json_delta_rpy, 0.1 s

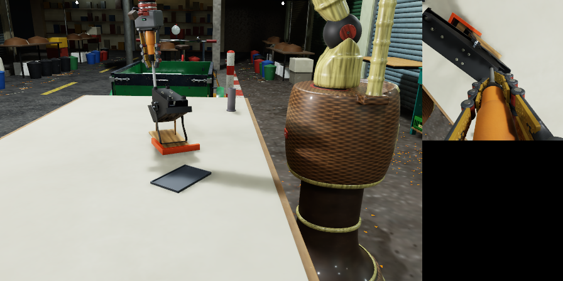R 708 11 269, -6 0 -100, 90 -42 -6, 25. Base. Camera 455 1289 400, 3 -95 -31, -100 -3 1

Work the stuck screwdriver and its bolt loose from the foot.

{"arm": {"grip": 0.05}}
